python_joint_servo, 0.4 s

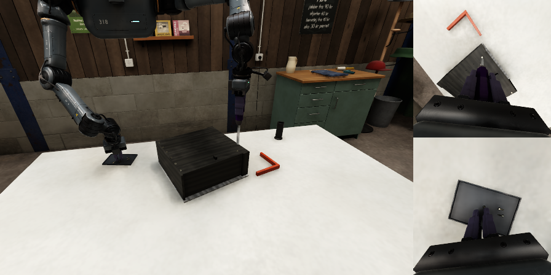R joints 19 14 -54 61 -75 -52 107, 252 -121 26, -34 -5 -94, -12 99 0, 10. L joints 96 47 -125 78 -61 10 -4, 536 401 313, 0 0 -100, 80 -60 0, 27. Torso joints 640. Base. Camera 1208 74 581, -85 24 -46, 28 96 -2
right.servo_j([0.332, 0.250, -0.938, 1.060, -1.316, -0.909, 1.868])
right.gripper.move(0.010)
left.servo_j([1.672, 0.815, -2.181, 1.357, -1.060, 0.173, -0.076])
left.gripper.move(0.027)
torso.move(0.640)
base.move(0.000, 0.000, 0.000)

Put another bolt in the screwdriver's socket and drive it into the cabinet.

right.servo_j([0.334, 0.244, -0.947, 1.035, -1.284, -0.902, 1.839])
left.servo_j([1.674, 0.815, -2.181, 1.357, -1.062, 0.173, -0.076])
left.gripper.move(0.000)
